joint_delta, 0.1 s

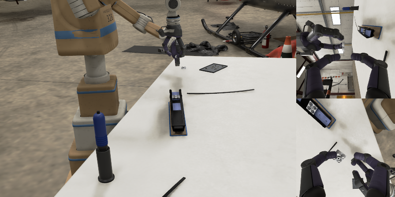R joints 112 10 -111 99 -70 17 49, 381 -126 177, 0 -1 -100, -62 78 0, 40, tips 0 -29 131, 0 28 131. L joints 49 20 -75 75 -17 34 43, 403 -80 174, 0 -100 0, 0 0 -100, 24, tips 0 21 130, 0 -20 131. Torso joints 493. Base. Camera 266 -1574 558, -1 93 -37, 100 -1 -6

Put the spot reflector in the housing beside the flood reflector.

R500500500500500500500499t500500499i500500500 L500500500501500500500499t500500500i500500500 B503508500
